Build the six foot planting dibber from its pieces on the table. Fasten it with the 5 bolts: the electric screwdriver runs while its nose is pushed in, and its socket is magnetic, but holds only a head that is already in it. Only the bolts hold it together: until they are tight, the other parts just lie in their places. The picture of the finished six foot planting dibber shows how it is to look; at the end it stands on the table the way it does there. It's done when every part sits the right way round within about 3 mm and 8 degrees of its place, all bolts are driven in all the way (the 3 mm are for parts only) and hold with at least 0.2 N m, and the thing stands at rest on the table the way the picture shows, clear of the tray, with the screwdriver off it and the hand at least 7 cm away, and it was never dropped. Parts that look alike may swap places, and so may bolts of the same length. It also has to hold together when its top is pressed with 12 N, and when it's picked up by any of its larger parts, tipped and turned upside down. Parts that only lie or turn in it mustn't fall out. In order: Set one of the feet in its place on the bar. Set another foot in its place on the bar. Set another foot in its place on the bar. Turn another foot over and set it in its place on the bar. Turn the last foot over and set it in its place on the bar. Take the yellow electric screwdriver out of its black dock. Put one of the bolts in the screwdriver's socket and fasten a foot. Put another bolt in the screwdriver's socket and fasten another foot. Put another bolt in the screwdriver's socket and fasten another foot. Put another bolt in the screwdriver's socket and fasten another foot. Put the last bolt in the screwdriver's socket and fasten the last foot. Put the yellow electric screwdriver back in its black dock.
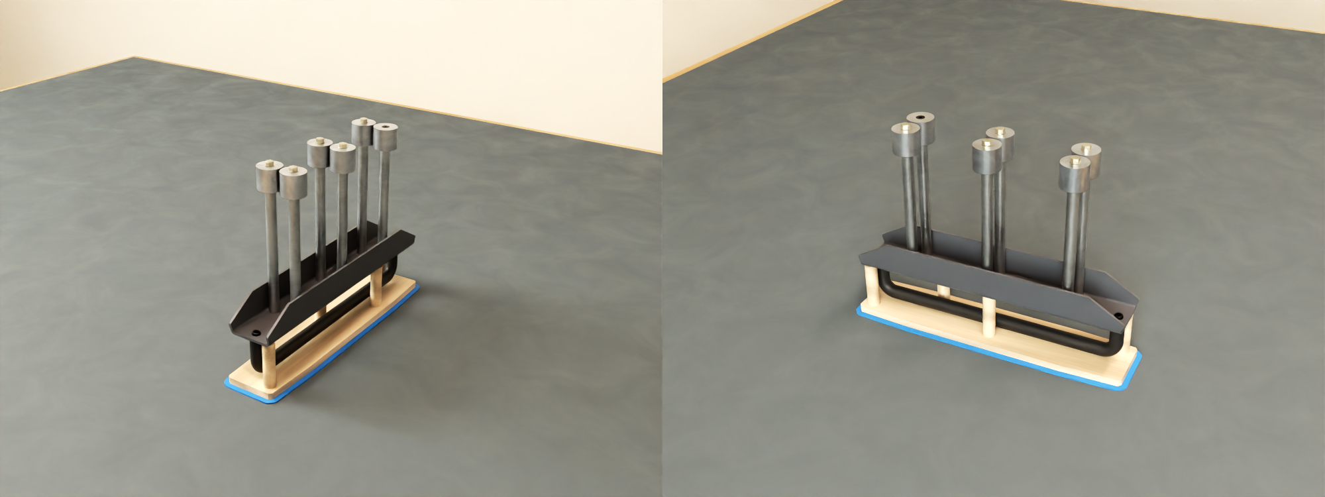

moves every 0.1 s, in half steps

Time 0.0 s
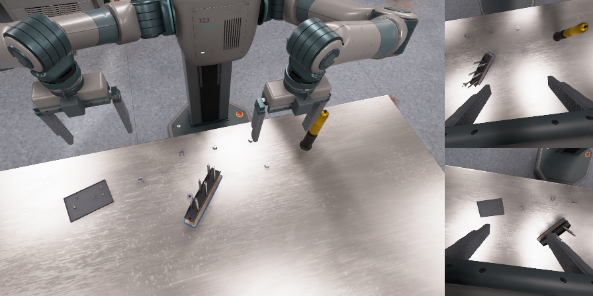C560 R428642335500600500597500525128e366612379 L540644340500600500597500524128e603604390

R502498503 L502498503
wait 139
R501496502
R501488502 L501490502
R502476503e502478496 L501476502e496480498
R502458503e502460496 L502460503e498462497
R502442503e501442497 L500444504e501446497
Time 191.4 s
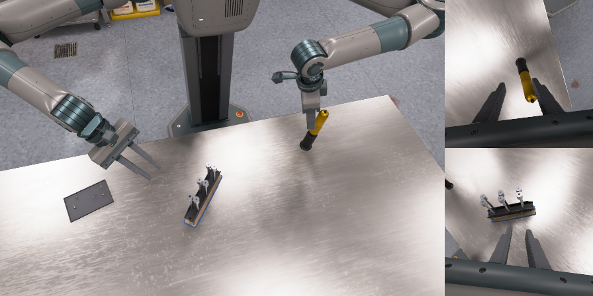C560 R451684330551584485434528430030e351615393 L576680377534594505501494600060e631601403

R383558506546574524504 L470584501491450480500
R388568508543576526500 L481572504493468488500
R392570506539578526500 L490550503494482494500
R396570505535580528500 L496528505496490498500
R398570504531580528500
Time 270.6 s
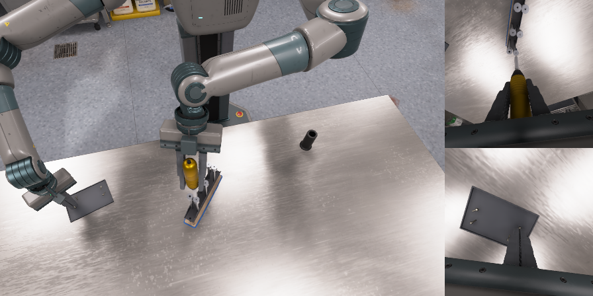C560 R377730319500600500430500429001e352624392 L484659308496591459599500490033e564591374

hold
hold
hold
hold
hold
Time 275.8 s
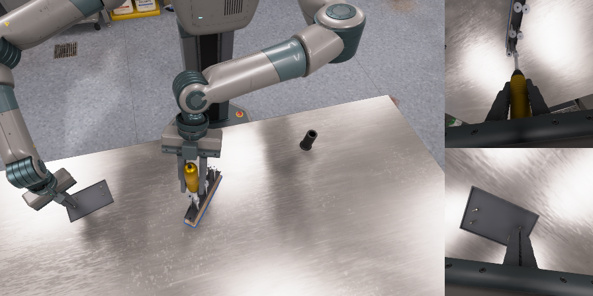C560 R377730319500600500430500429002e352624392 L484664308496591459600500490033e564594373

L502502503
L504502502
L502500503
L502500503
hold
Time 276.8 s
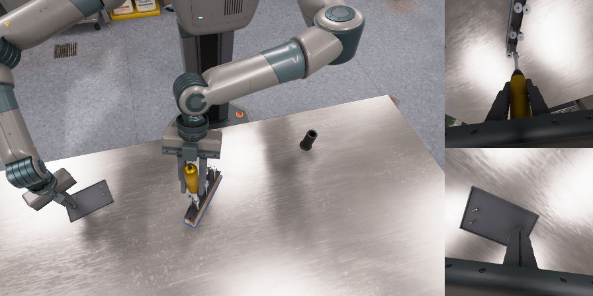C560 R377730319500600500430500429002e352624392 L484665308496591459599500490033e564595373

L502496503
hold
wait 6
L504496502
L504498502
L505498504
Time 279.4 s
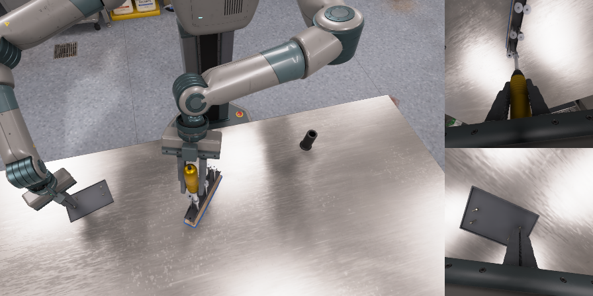C560 R377730319500600500430500429002e352624392 L484665308496591459599500490033e563595373

hold
L505498504
L503498505
hold
L501498506
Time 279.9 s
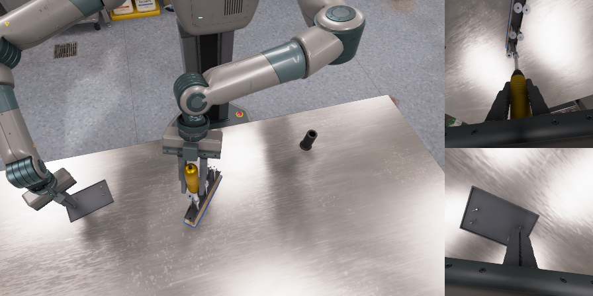C560 R377730319500600500430500429002e352624392 L485665308496591459600500490033e564595373

hold
hold
L500498504
L499498503
hold
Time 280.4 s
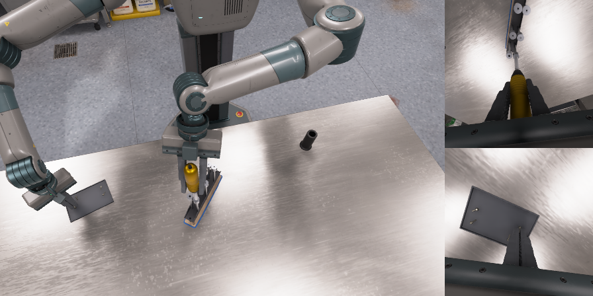C560 R377730319500600500430500429002e352624392 L484665308496591459599499490033e564594373

hold
L501498502
hold
hold
hold
hold
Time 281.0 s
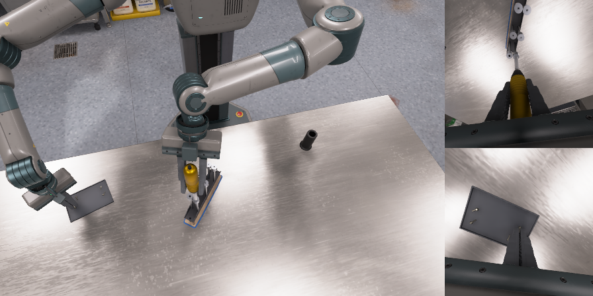C560 R377730319500600500430500429002e352624392 L484665308496591459599500490033e563595373

hold
Le491490501
L502498503
L502502503
L502506503
L502508503
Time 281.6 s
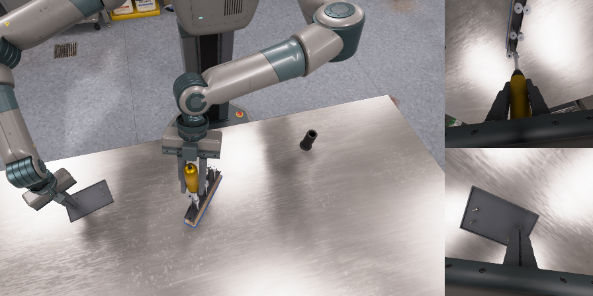C560 R377730320500600500430500429002e352624392 L484666308496591459599500490033e563593373

hold
L501506502
L501508502
hold
L502508503
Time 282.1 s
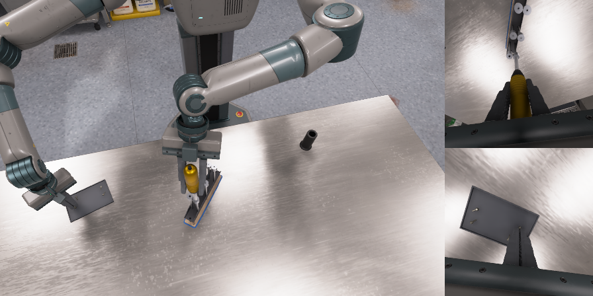C560 R377730320500600500430500429002e352624392 L484666308496591459599500490033e563593373

hold
L502508503
hold
L501508502
L501508502
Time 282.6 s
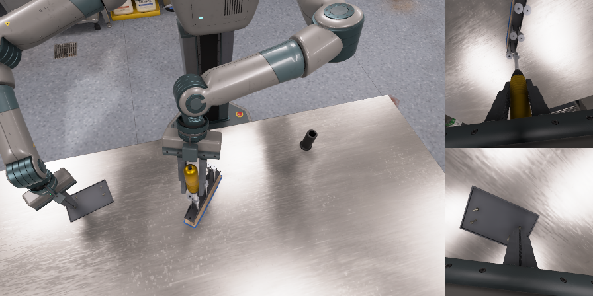C560 R377730320500600500430500429002e352624392 L484666308496591459600500490033e563594373

hold
L502510503
hold
hold
hold
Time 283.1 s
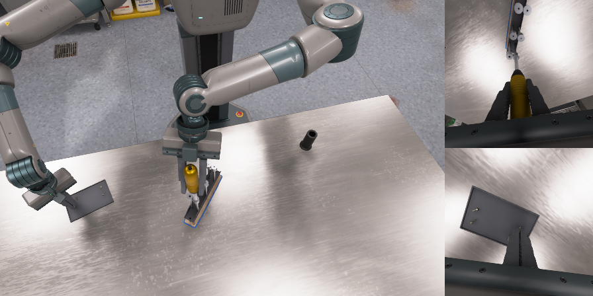C560 R377730320500600500430500429002e352624392 L484667308496591459600500490033e563594373

L503508501
hold
hold
L502508503
L502510503
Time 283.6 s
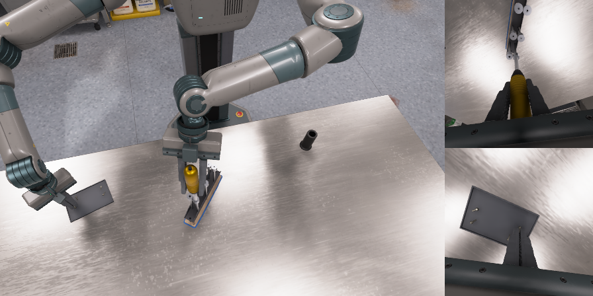C560 R377730320500600500430500429002e352624392 L484667308496591459599500490033e563594373

hold
hold
hold
hold
hold
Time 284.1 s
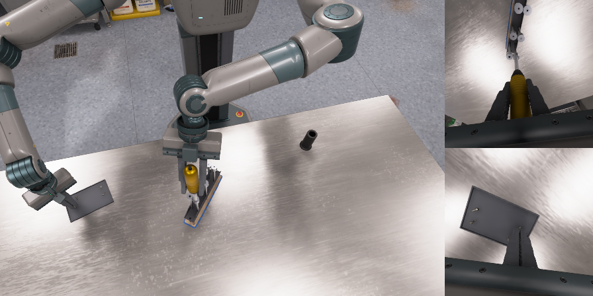C560 R377730320500600500430500429002e352624392 L484667308496591459600500490033e563594373

hold
hold
hold
hold
hold
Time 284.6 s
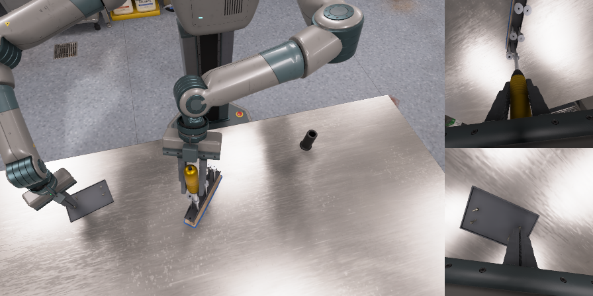C560 R377730320500600500430500429002e352624392 L484667308496591459600500490033e563594373

hold
L501510502
hold
hold
hold
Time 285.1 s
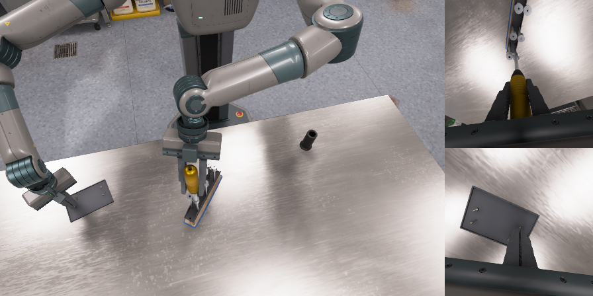C560 R377730320500600500430500429002e352624392 L484667308496591459600500490033e563594373

hold
hold
hold
hold
hold
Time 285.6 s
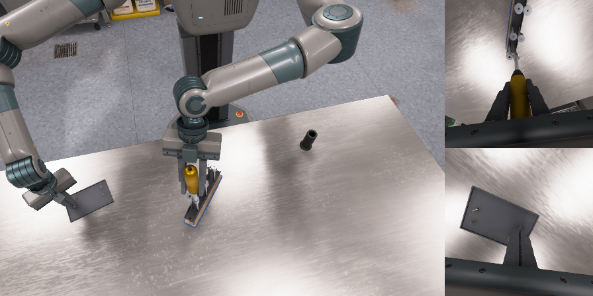C560 R377730320500600500430500429002e352624392 L484667308496591459600499490033e563594373

hold
hold
L504510502
hold
hold
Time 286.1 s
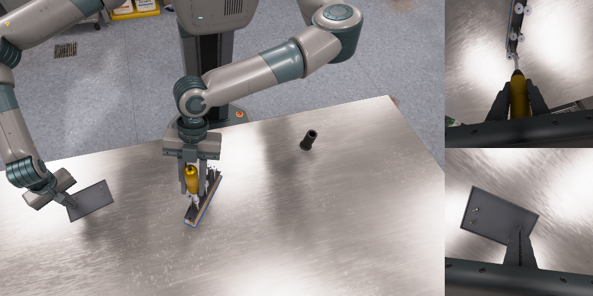C560 R377730320500600500430500429002e352624392 L484667308496591459600500490033e563594373

hold
L501508502
hold
hold
hold
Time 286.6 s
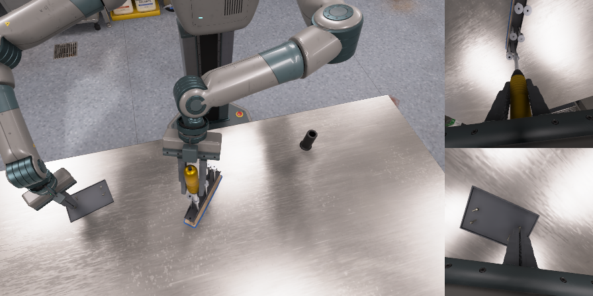C560 R377730320500600500430500429002e352624392 L484667308496591459600500490033e563594373

Le493498500
hold
hold
hold
hold
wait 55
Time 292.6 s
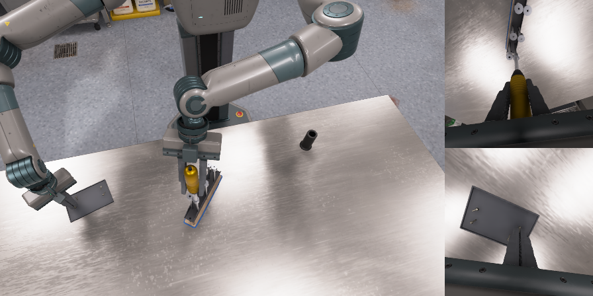C560 R377730320500600500430500429002e353624392 L484667308496591459600500490033e563593373

hold
hold
hold
hold
hold
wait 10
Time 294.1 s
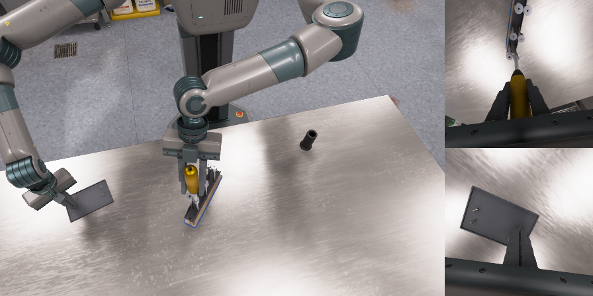C560 R377730320500600500430500429002e353624392 L484667308496591459600500490033e563593373

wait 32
R505484504499500498500 L501504502
R512462505500498496500 L501498502
R533442508500492488500 L501492502
R558428512502486476500 L502486503
R584424516502480464500 L502482503
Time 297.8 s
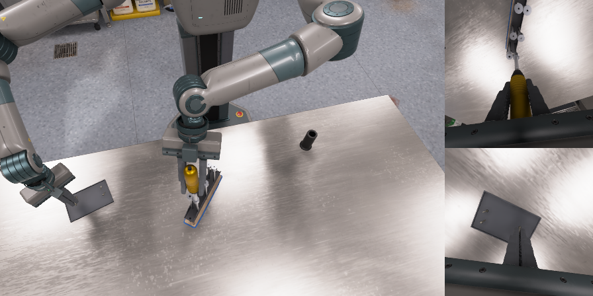C560 R382722320506600499432503426002e350621395 L484667308496591459600500490033e563592373

R597422515500474453500 L501476502
R607424516496470446500 L495460508
R610426517493468441500 L484448521
R612428517490468436500 L465442539
R613430514488468433500 L442438560
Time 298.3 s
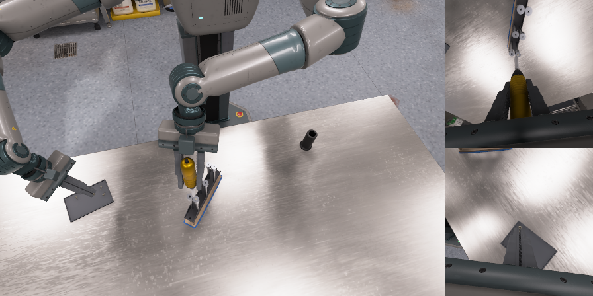C560 R403707323541591502454523414002e348618399 L482659310496591459600500490033e562588374

R611430511484468430500 L427444569
R607428511482470430500 L427456569
R609428512477472430500 L436474561
R615430513475476431500e513532487 L452486549
R625440515474480432500 L468492535
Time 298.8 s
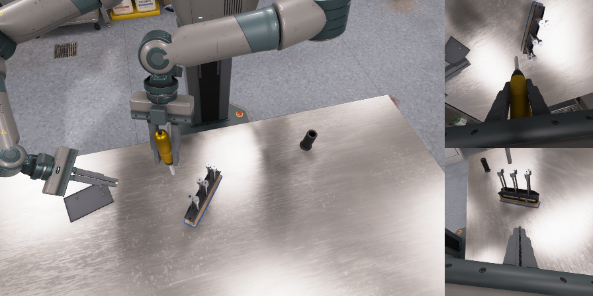C560 R426693326579561505487525404002e348622399 L468652323496591459600499490033e552581375

R630450516475482434500
R633466517475486438500
R635478516475490443500
R625490515478494450500e542580473
R608496513482496462500
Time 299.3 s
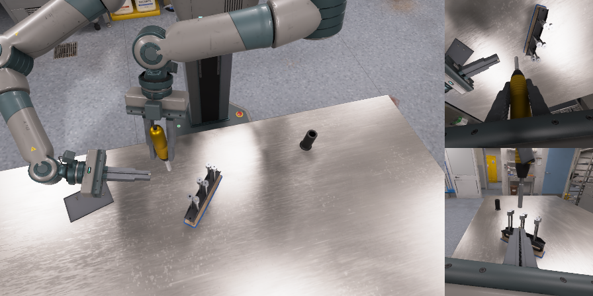C560 R453686328597522507505508400002e355636395 L466652325496591459600500490033e550581375

R584498513486498473500 L502496503
R564496511491498480500
R543498510493500488500
hold
R509498504
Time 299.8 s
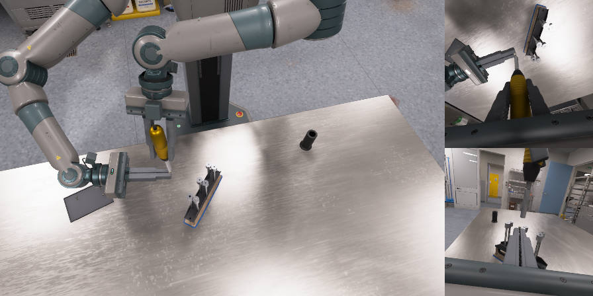C560 R466686330599508507507500400002e359645392 L466652325496591459599500490033e550581375

hold
hold
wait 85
L500500504
L500506507
L500510507
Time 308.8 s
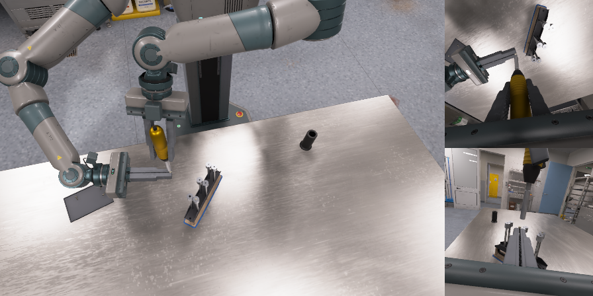C560 R467686330599509507507500400002e359645392 L465653325496591459600500490033e550582375

L500510507
L501508506
L501506506
L500506504
R502496503 L502506503
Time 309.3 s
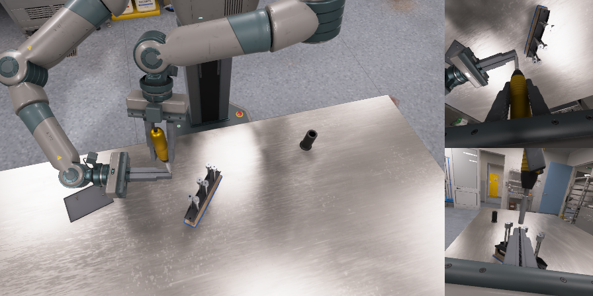C560 R467686330599509507507500400002e359645392 L465655326496591459599499490033e550583375

L502506503
L502504503
L502502503
L502502503
L502502503
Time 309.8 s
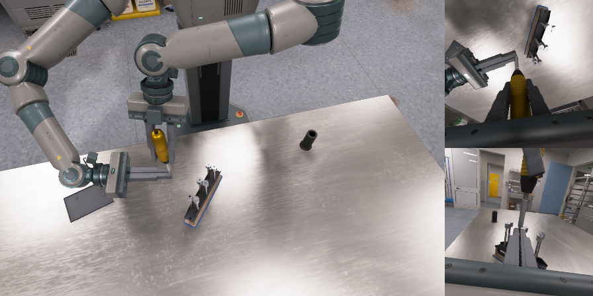C560 R467686330599509506507500400002e359645392 L465657326496591459600500490033e550584375

hold
L502502503
R502496503 L502496503
hold
hold
L502496503
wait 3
L502500503
L502504503
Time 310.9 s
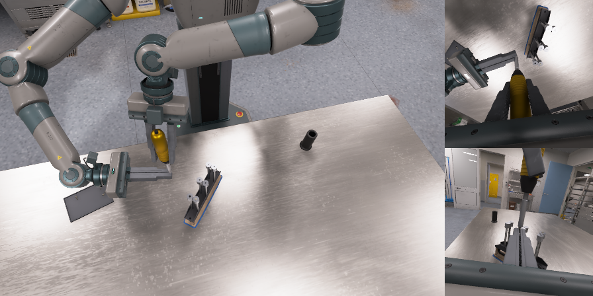C560 R467686330599509506507500400002e359645392 L465657326496591459599500490033e550584375

L502508503
L502510503
hold
R501492502
hold
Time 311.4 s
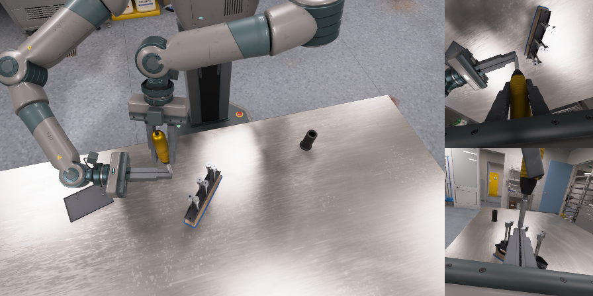C560 R466686330599510506506500400001e359644392 L465658326497591459600499490033e550585375

hold
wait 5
L502500503
L502496503
L502492503
L502492503
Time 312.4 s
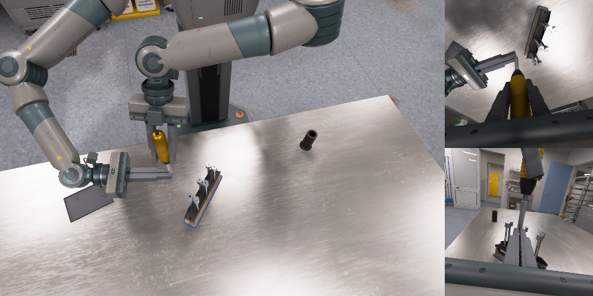C560 R466686330599509506507500400002e359645392 L466658326496591459600499490033e550584375

hold
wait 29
L501494502
L499496503
L499502503
L500508504
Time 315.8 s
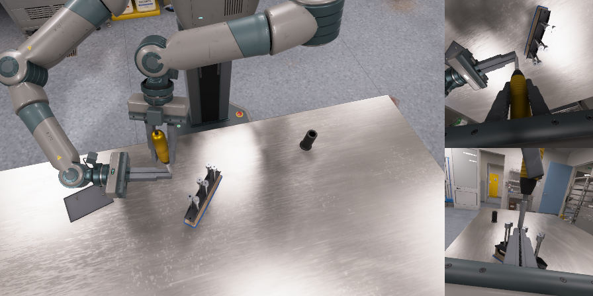C560 R466686330599509506506500400002e359645392 L465658326497591459599499490033e550584375

L502512503
L502512503
hold
hold
hold
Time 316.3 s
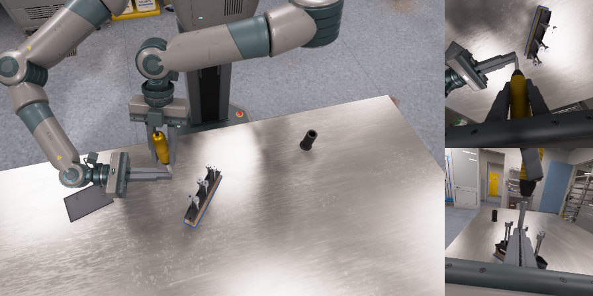C560 R466686330599510506506500400002e359644392 L465659326496591459600499490033e550585375

hold
hold
hold
hold
hold
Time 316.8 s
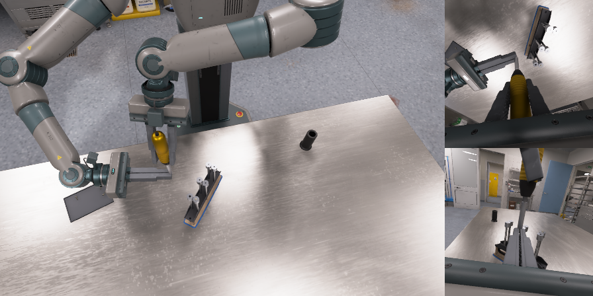C560 R466686330599509506506500400002e359645392 L465659326496591459600500490033e550585375

hold
hold
hold
hold
hold
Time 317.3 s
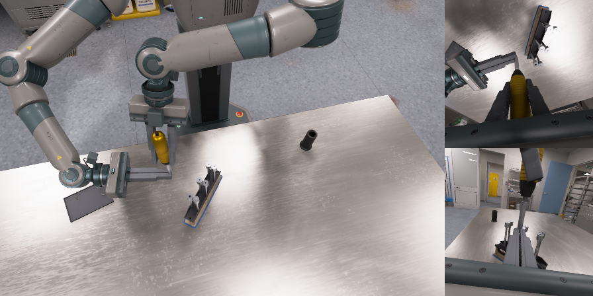C560 R466686330599509506506500400002e359645392 L465659326496591459600500490033e550585375

L502500503
L501492502
L501486502
L501488502
hold
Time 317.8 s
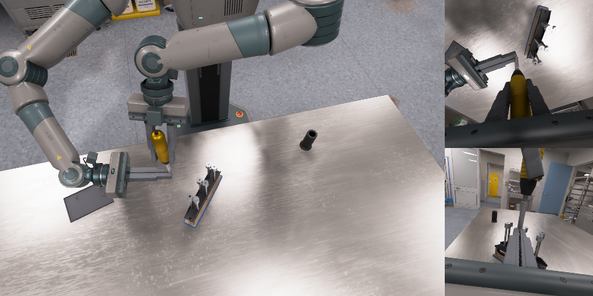C560 R466686330599509506506500400002e359644392 L465658326496591459600499490033e549584375

hold
hold
hold
hold
hold
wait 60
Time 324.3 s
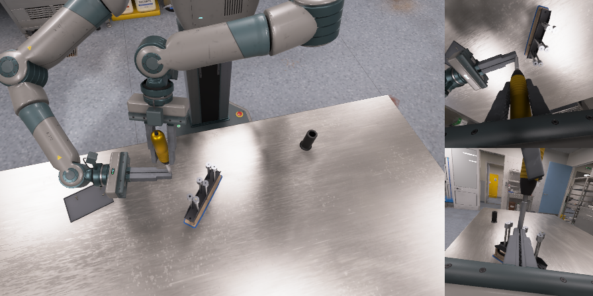C560 R466686330599508506506500400002e359645392 L465658326496591459600500490033e550585375

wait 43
L502494503
R502498503498500501515
R502498503498500501512
L502494503
hold
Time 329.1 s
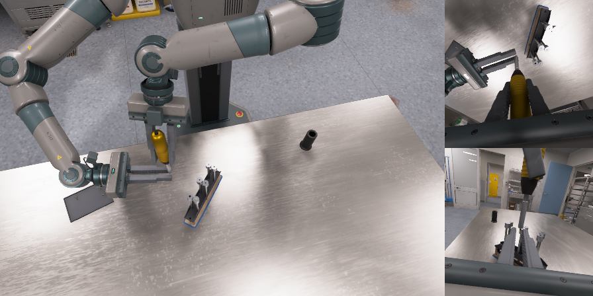C560 R467686330599509506506499400014e359645392 L465657326496591459599500490033e550584375

L502494503
R498496504 L502488503
R490496503 L502482503
R479496503 L503476505
R466496501498500504500 L512476505
R450496502491498512500 L529482502
